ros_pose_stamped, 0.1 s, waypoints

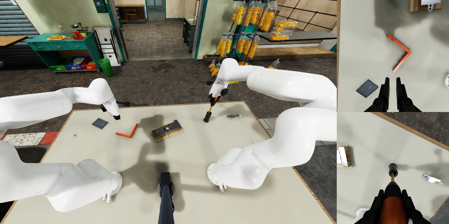R 483 -381 256, 1 -1 -100, 38 -92 1, 36. L 430 311 198, 0 0 -100, -96 -28 0, 13. Camera -82 -6 805, 65 -5 -76, -8 -100 0
right_pose: {position: {x: 0.4829, y: -0.3806, z: 0.2560}, orientation: {x: 0.981, y: 0.195, z: 0.002, w: 0.007}}
right_gripper: {position: 0.0356}
left_pose: {position: {x: 0.4295, y: 0.3114, z: 0.1982}, orientation: {x: -0.801, y: 0.599, z: 0.001, w: 0.002}}
left_gripper: {position: 0.0133}

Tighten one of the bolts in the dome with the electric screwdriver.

right_pose: {position: {x: 0.4609, y: -0.3115, z: 0.2897}, orientation: {x: 0.981, y: 0.196, z: 0.003, w: 0.004}}
right_gripper: {position: 0.0200}
left_pose: {position: {x: 0.4290, y: 0.3103, z: 0.1981}, orientation: {x: -0.801, y: 0.599, z: 0.000, w: 0.002}}
